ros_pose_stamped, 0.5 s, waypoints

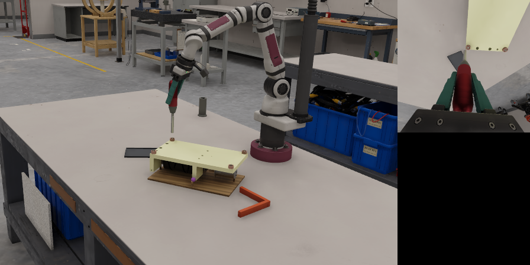R 396 -149 251, 17 -30 -94, 87 50 0, 33. Camera 1306 1280 699, -56 -77 -32, -81 58 4
pose: {position: {x: 0.3963, y: -0.1493, z: 0.2511}, orientation: {x: 0.493, y: 0.852, z: -0.087, w: 0.153}}
gripper: {position: 0.0334}

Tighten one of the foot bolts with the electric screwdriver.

pose: {position: {x: 0.4014, y: -0.1371, z: 0.2419}, orientation: {x: 0.493, y: 0.852, z: -0.087, w: 0.153}}
gripper: {position: 0.0001}
